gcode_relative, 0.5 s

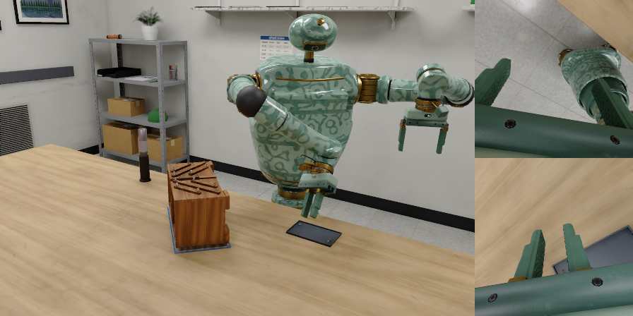R 507 -107 99, 53 -40 -75, -82 -47 -32, 24. L 454 250 273, -1 0 -100, -34 -94 0, 100. Base. Camera 1535 -492 626, -94 15 -32, 16 99 2

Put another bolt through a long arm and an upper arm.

T1 G91 G1 X-4.0 Y64.5 Z-53.5 A-12.8 B5.2 C8.9 S21.1
T2 G91 G1 X0.1 Y0.3 Z-0.1
